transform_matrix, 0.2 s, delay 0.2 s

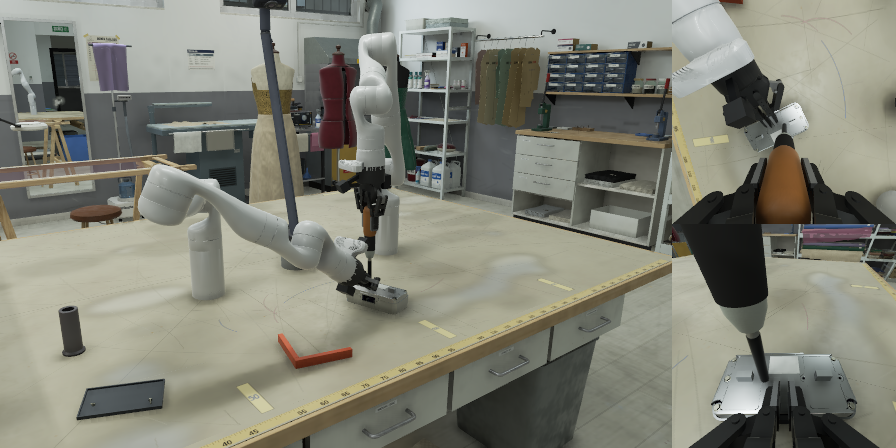R 399 -19 67, -24 79 -57, 95 30 0, 8. L 366 7 233, 0 1 -100, -99 14 0, 36. Camera 1424 -866 599, -78 56 -27, 58 81 0
right matrix: -0.169 0.955 -0.244 0.399 0.540 0.297 0.787 -0.019 0.824 0.001 -0.566 0.067; gripper: 0.008
left matrix: -0.140 -0.990 0.005 0.366 -0.990 0.141 0.007 0.007 -0.008 -0.004 -1.000 0.233; gripper: 0.036

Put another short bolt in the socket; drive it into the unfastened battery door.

right matrix: -0.168 0.955 -0.242 0.399 0.548 0.295 0.783 -0.018 0.819 -0.001 -0.574 0.060; gripper: 0.009
left matrix: -0.141 -0.990 0.006 0.366 -0.990 0.141 0.005 0.007 -0.006 -0.005 -1.000 0.240; gripper: 0.020
